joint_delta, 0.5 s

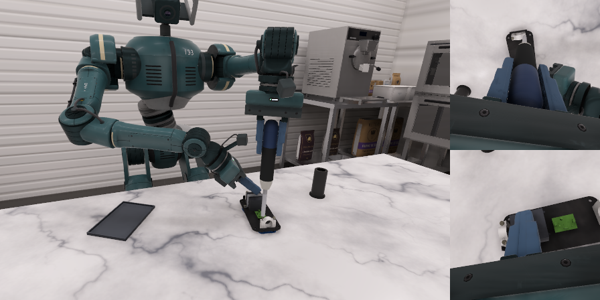R joints 60 13 -79 77 -105 39 -19, 512 132 60, 20 74 -64, 96 -27 0, 0. L joints 95 9 -90 46 -87 93 1, 614 93 211, 2 -1 -100, -58 -82 0, 31. Torso joints 356. Base. Camera 1051 -213 373, -86 40 -31, 41 91 4

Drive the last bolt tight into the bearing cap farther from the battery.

R500500500499501500499500 L494500498499498494499470 B500500500
